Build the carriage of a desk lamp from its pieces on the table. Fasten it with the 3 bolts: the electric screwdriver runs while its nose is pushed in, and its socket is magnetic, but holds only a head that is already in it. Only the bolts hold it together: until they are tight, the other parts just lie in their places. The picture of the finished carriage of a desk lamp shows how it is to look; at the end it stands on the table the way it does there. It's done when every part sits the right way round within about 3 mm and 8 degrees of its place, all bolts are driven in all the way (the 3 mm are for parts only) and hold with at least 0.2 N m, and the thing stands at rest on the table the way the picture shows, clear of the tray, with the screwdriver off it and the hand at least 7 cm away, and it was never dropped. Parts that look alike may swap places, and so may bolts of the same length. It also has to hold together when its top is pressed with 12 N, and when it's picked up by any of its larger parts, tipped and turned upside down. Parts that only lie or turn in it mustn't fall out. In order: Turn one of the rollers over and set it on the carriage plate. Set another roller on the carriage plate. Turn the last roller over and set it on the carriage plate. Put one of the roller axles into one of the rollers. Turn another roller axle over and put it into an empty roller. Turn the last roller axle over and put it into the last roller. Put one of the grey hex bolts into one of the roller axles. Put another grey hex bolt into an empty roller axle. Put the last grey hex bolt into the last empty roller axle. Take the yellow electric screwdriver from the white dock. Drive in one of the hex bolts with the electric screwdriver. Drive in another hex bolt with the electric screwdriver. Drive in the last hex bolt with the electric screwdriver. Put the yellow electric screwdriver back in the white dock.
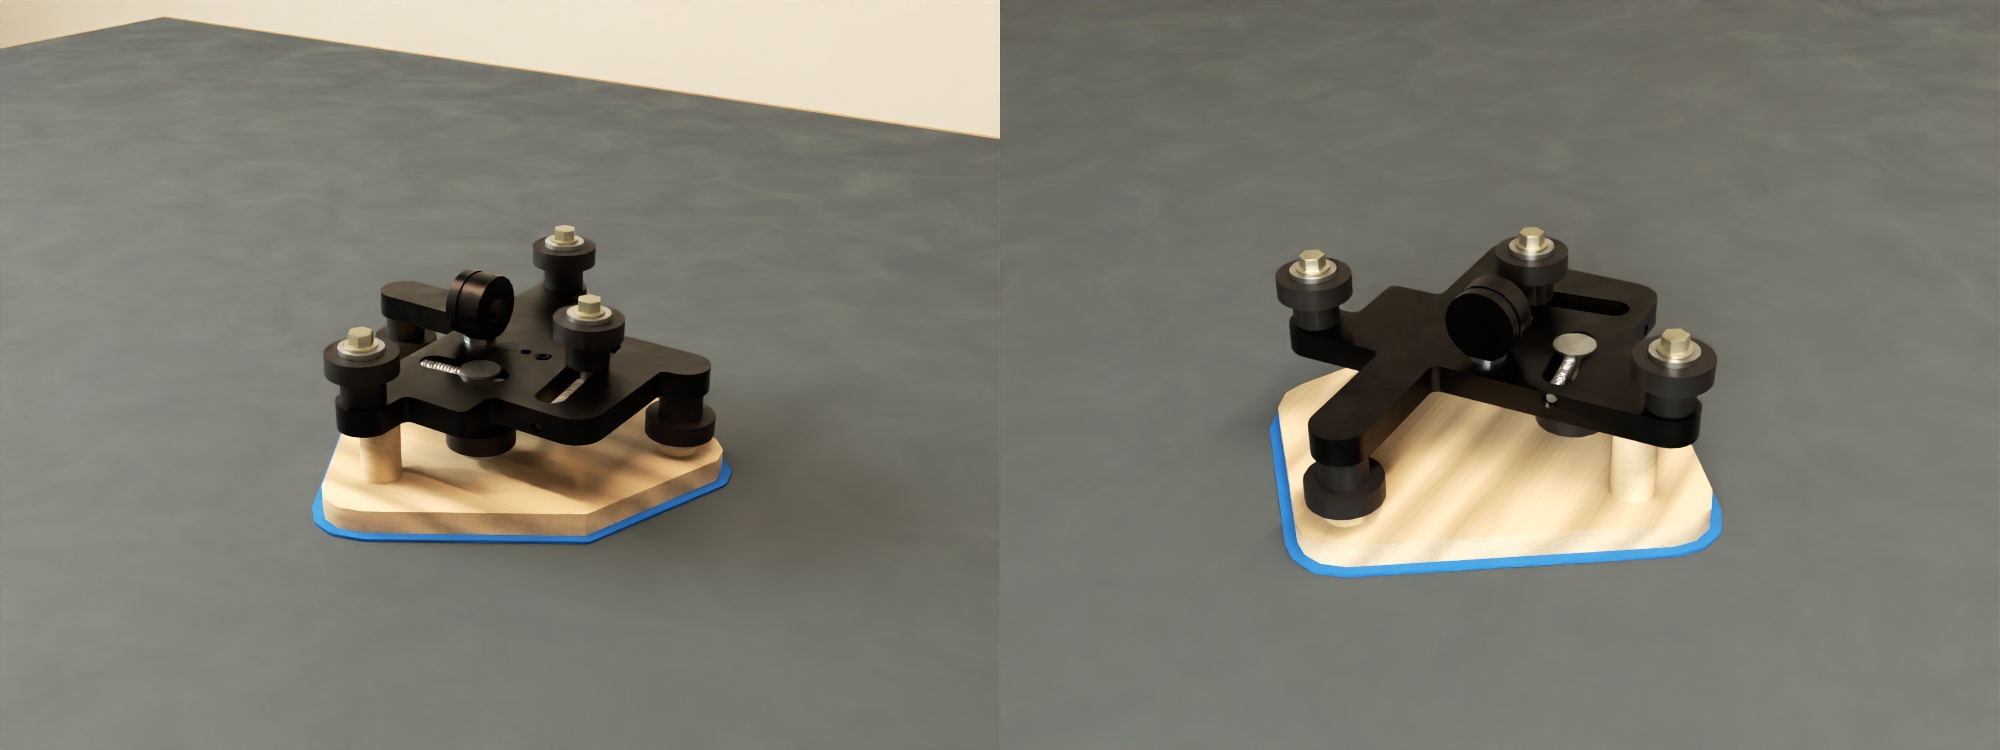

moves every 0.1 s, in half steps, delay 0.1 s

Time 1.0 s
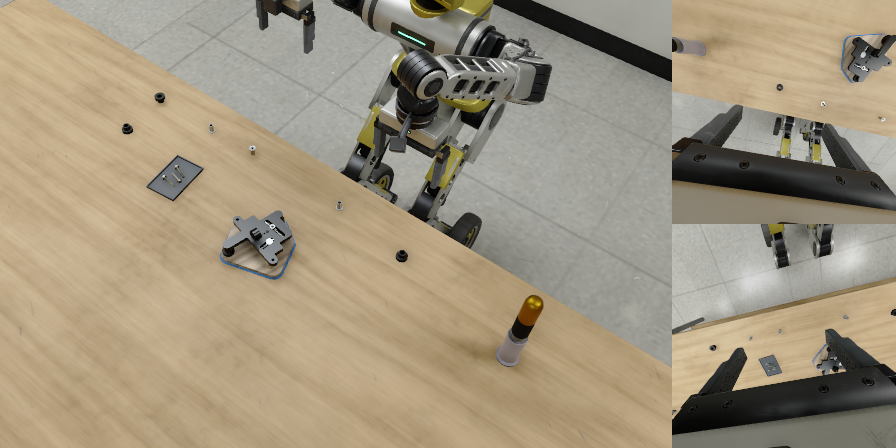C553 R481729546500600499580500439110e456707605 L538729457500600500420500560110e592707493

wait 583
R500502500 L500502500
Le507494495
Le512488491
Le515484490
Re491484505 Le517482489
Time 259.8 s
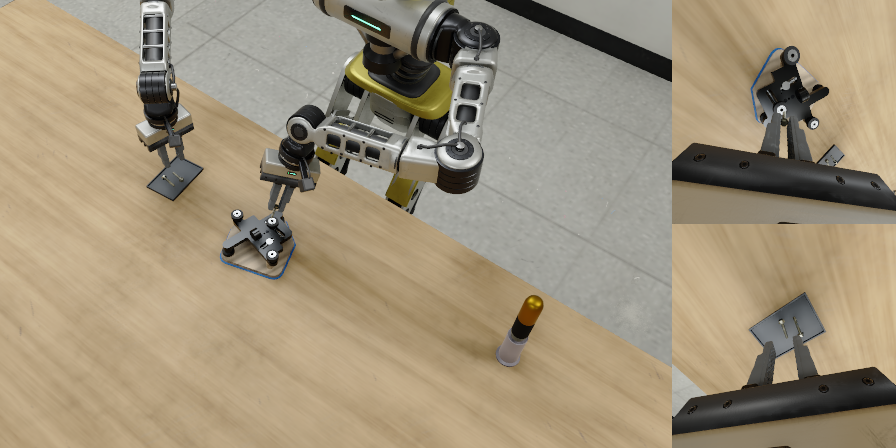C553 R415792514500600500423500436026e414718583 L476778472470594483405469497011e561724456

hold
hold
hold
R500500500
hold
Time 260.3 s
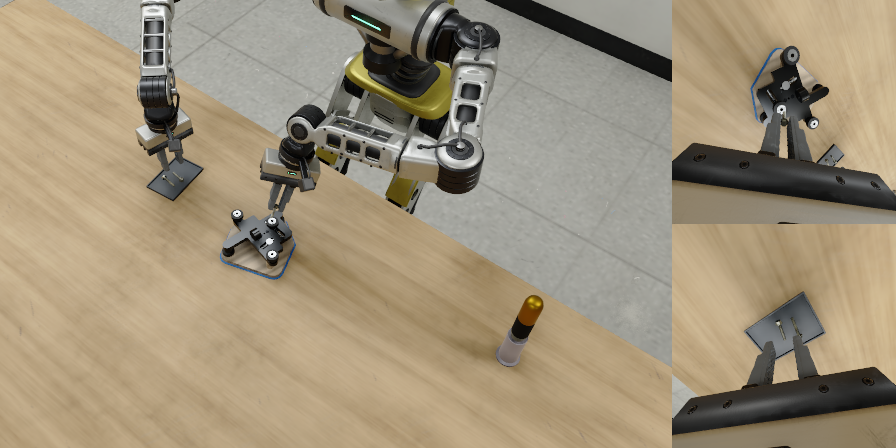C553 R415793513499600500423499436026e414719583 L476778472470594483405469497011e561724456

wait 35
L499502498499500498500
L499506498499498496500
L497510499498498494500
L499510498
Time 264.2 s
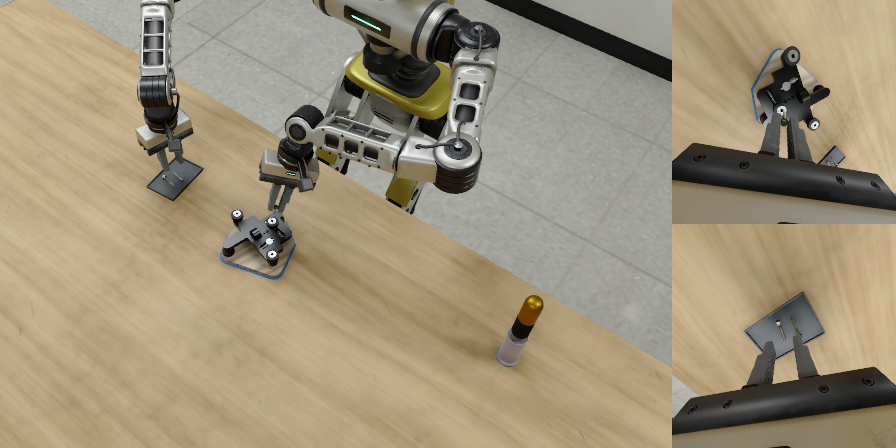C553 R415793513499600500423499436026e414719583 L476779472472594482404471496011e559724456

L502510499
hold
L501504502
L501504502
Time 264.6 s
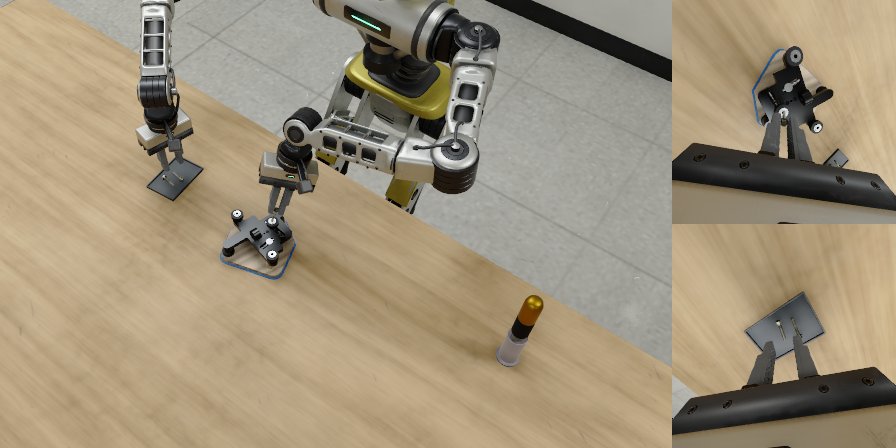C553 R415793513499600500423499436026e414719583 L476781472473594481404472496011e559725456

L503504501501500497500
L503502501504500492500
L498500501507500489500
L495500498509500484500
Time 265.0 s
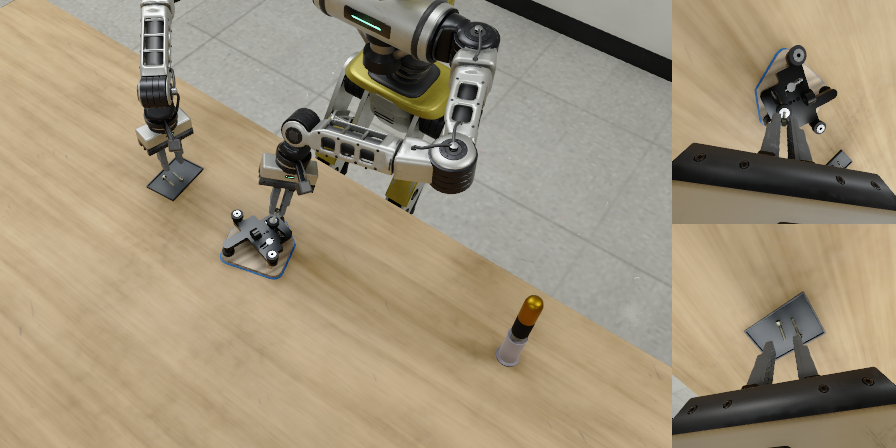C553 R415793513499600500423499436026e414719583 L476781472478596484403477495011e557725457

L494502496510500481500
L495502498510500481500
L495502498510500481500
L494502496511500483500
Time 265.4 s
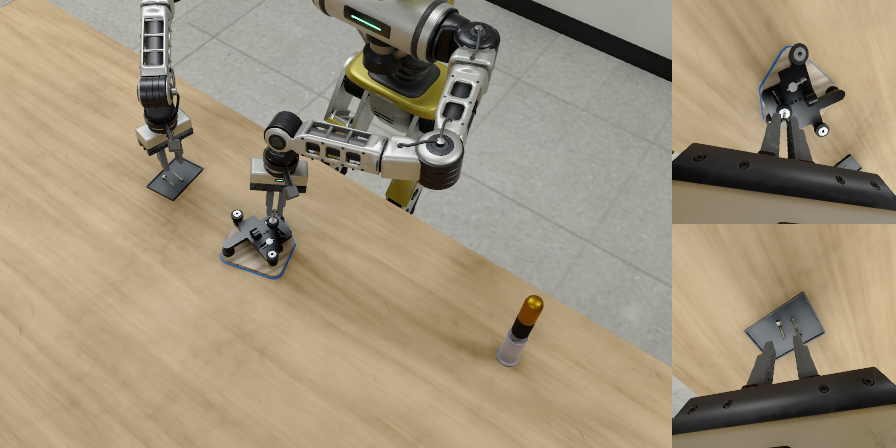C553 R415793513499600500423499436026e414719583 L475782471491599491401491494011e550724459

L495504498509502484500
L495504498509502484500
L497506499507500489500
L497510499502500495500
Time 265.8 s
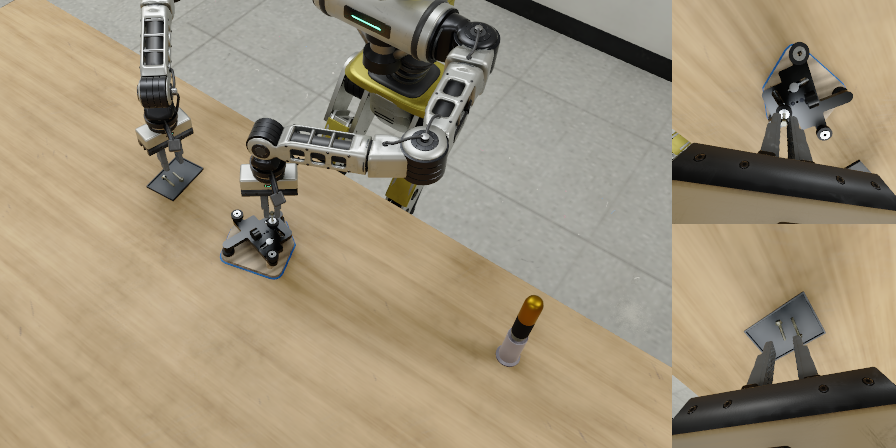C553 R415793513499600500423499436026e414719583 L474783471502600498400502495011e545724461

L500512500
L500512500
L500512500
L499512498
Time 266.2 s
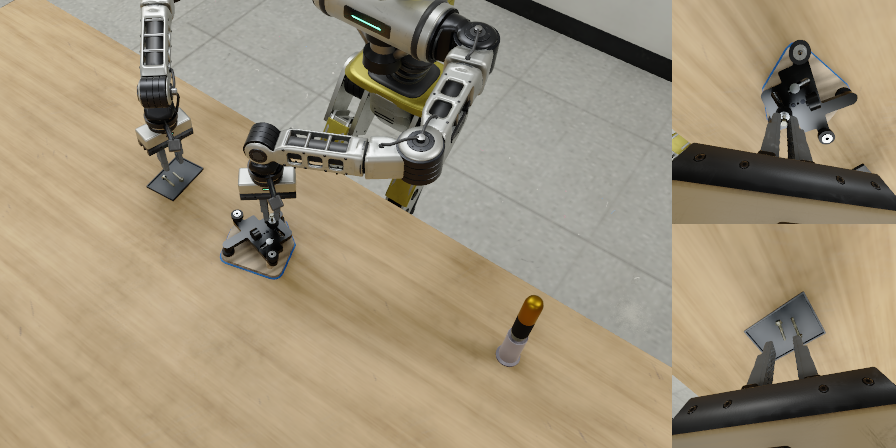C553 R415793513499600500423499436026e414719583 L474785471503600498400503495011e544726462

L499508498
hold
hold
hold
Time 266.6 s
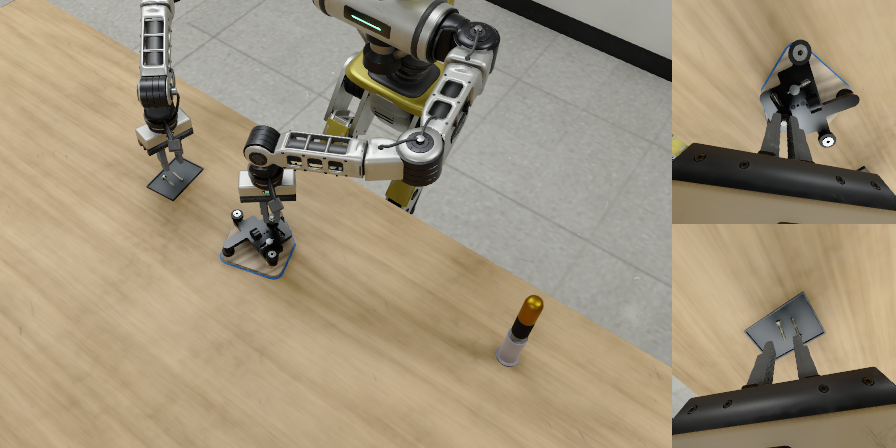C553 R415793513499600500423499436026e414719583 L474786471503600498400503495011e544726462

hold
hold
hold
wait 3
L500502500500474500500
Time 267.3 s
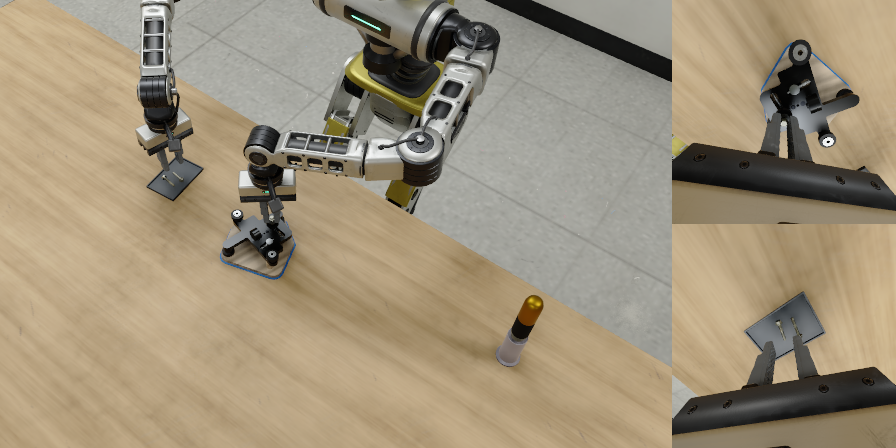C553 R415793513499600500423499436026e414719583 L474786471503600498400503495011e544726462

L500504500500430500500
L501506502500400500500
L501504502500390500500
L500502500500388500500
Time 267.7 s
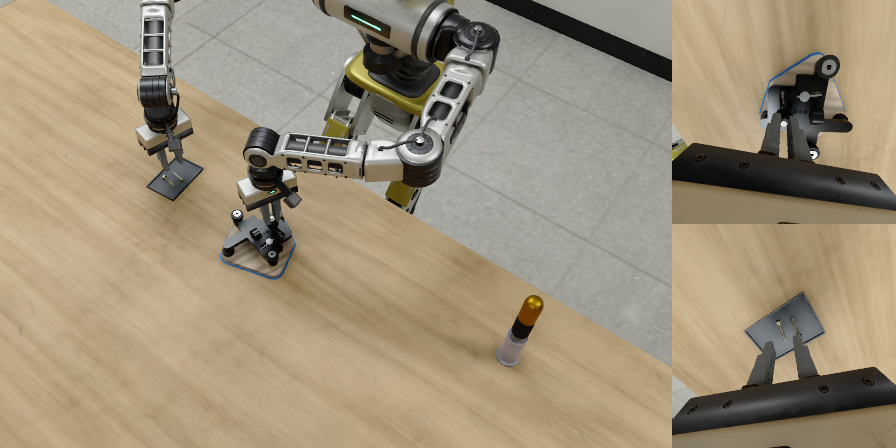C553 R415793513499600500423499436026e414719583 L474787471503600500430503428011e544727462

L500502500500388500500
L500502500500388500500
L500502500500388500500
L500502500500388500500
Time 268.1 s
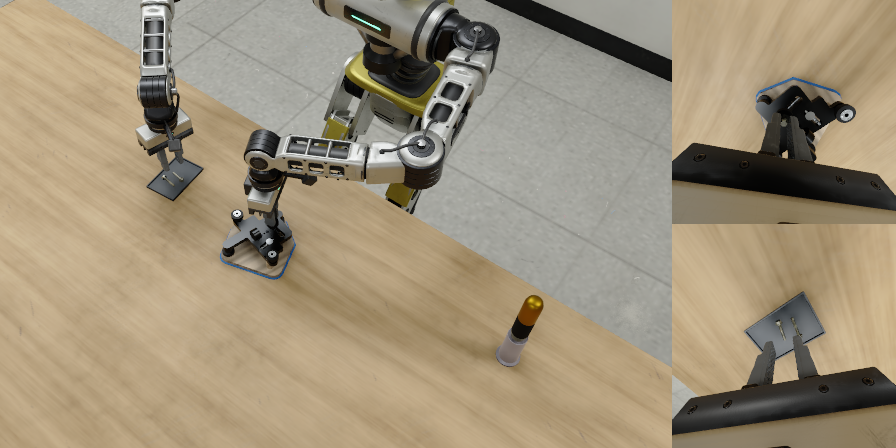C553 R415793513499600500423499436026e414719583 L474787471502600503506503400011e545729461

L500502500500388500500
L500502500500388500500
L500502500500388500500
L500502500500388500500
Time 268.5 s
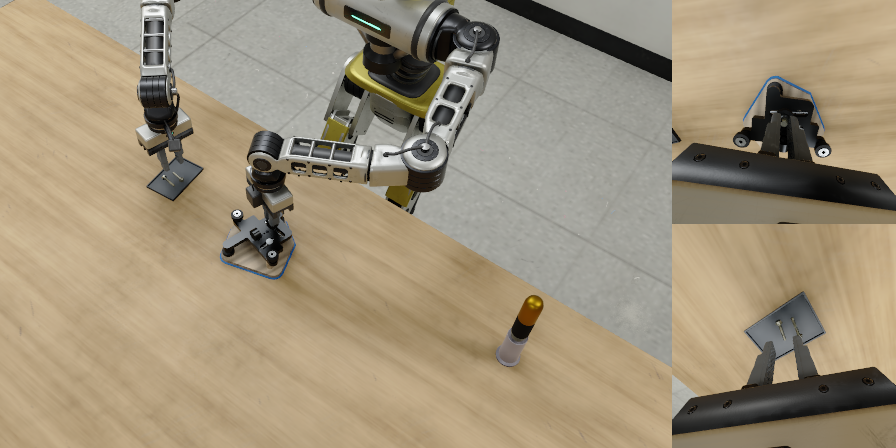C553 R415793513499600500423499436026e414719583 L475787471499600503571503429011e547730461

L500502500500388500500
L500502500500388500500
L500502500499388498500
L500502500499388498500
